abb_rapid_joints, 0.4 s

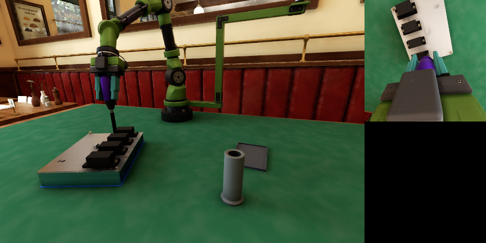R joints 43 5 31 115 -3 50 -48, 398 -54 187, 33 10 -94, 28 -96 0, 41. Camera 831 410 283, -86 -40 -31, -40 91 -4
MoveAbsJ [42.5,5.4,30.9,115.4,-2.5,49.7,-48.3], vmax, fine, tool0;
g_MoveTo 40.7;

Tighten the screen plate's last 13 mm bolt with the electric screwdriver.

MoveAbsJ [42.9,3.5,30.3,111.9,-3.7,55.9,-50.4], vmax, fine, tool0;
g_MoveTo 1.2;
